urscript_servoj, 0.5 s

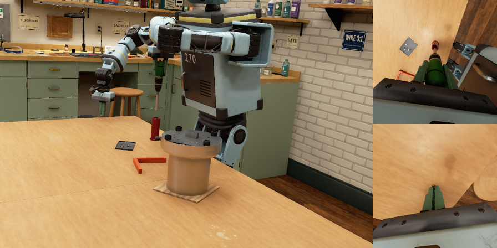R joints 91 74 -122 99 -101 50 -9, 343 -475 44, 0 0 -100, 63 -77 0, 3. L joints 100 -6 -84 112 -88 96 -152, 226 -96 316, 1 0 -100, -100 0 -1, 35. Torso joints 506. Base. Camera 1174 1649 572, -52 -82 -24, -85 52 8
servoj([1.5933, 1.2935, -2.1368, 1.7317, -1.7681, 0.8739, -0.1553]) # right
rq_move(249) # right
servoj([1.7481, -0.1100, -1.4588, 1.9517, -1.5411, 1.6793, -2.6459]) # left
rq_move(174) # left
set_torso([0.506])
set_base([0.000, 0.000, 0.0000])

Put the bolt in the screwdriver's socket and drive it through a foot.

servoj([1.5941, 1.2934, -2.1367, 1.7340, -1.7694, 0.8754, -0.1530]) # right
rq_move(255) # right
servoj([1.7567, -0.1072, -1.4446, 1.9529, -1.5286, 1.6863, -2.6446]) # left
rq_move(198) # left
set_base([0.000, 0.001, 0.0000])
